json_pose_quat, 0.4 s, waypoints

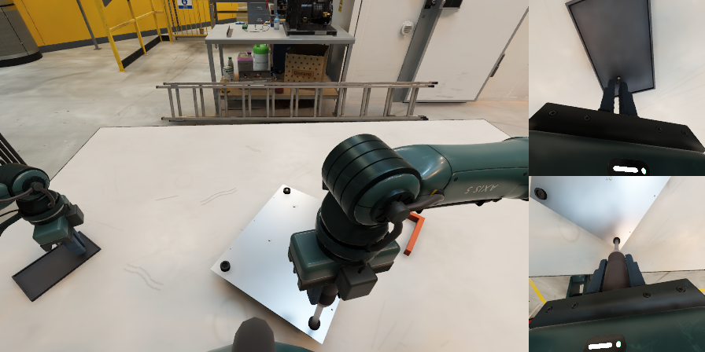R 267 -96 182, 0 0 -100, 19 -98 0, 30. L 459 426 24, 0 0 -100, 89 45 0, 9. Base. Camera 114 -3 528, 76 -3 -65, -3 -100 0
{"right": {"position": [0.267, -0.096, 0.182], "rotation": [0.000, -0.996, -0.095, 0.002], "gripper": 0.030}, "left": {"position": [0.459, 0.426, 0.024], "rotation": [0.003, 0.524, 0.852, 0.000], "gripper": 0.009}, "base": [0.000, 0.000, 0.000]}

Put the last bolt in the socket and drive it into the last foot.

{"right": {"position": [0.267, -0.096, 0.178], "rotation": [0.002, -0.996, -0.095, 0.003], "gripper": 0.001}, "left": {"position": [0.459, 0.425, 0.013], "rotation": [0.002, 0.520, 0.854, 0.001], "gripper": 0.010}}
